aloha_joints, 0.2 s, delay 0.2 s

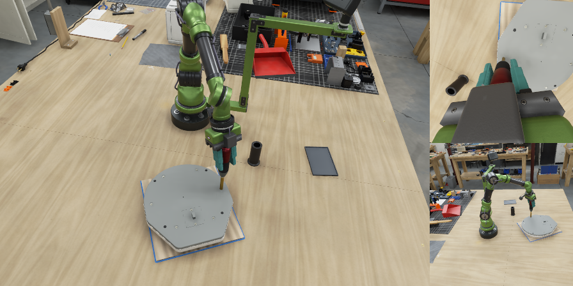R joints -10 13 18 105 -16 56 -30, 388 202 183, 19 17 -97, 67 -74 0, 35. Camera 1027 251 896, -71 -10 -70, -18 98 5
[-0.169, 0.232, 0.316, 1.827, -0.271, 0.984, -0.525, 0.38]

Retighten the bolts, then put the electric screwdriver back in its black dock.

[-0.166, 0.221, 0.318, 1.819, -0.270, 1.001, -0.534, 0.29]
